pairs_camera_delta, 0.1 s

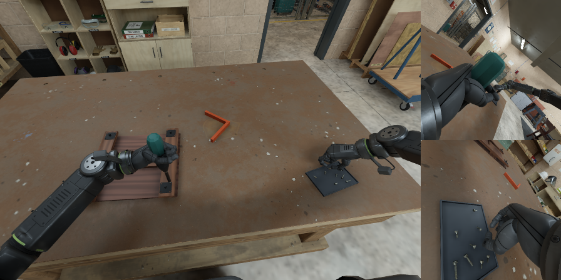R 419 96 677, 0 65 76, -91 -32 27, 3, tips 15 28 91, 15 51 91, 6 36 62, -8 34 55, -18 33 50. L -85 43 483, 92 27 -28, -39 74 -55, 0, tips 13 -40 97, 18 -20 93, 5 -34 63, -8 -32 62, -19 -31 60. Base. Camera 598, 0 -65 -76

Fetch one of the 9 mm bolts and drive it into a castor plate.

R: position x=+0 y=+0 z=+0 thumb thumb_x=+0 thumb_y=+0 thumb_z=+0 index index_x=+1 index_y=-1 index_z=+0 middle middle_x=+0 middle_y=+0 middle_z=+0 ring ring_x=+0 ring_y=+0 ring_z=+0 little little_x=+0 little_y=+0 little_z=+0 | L: position x=+0 y=+0 z=+0 rotation rx=+0.2 ry=-0.4 rz=+0.2 thumb thumb_x=+6 thumb_y=-14 thumb_z=-6 index index_x=+4 index_y=+16 index_z=-17 middle middle_x=+0 middle_y=-1 middle_z=-2 ring ring_x=+0 ring_y=-2 ring_z=-7 little little_x=+1 little_y=-2 little_z=-10 | base forward=+0 left=+0 turn_left=+0.0
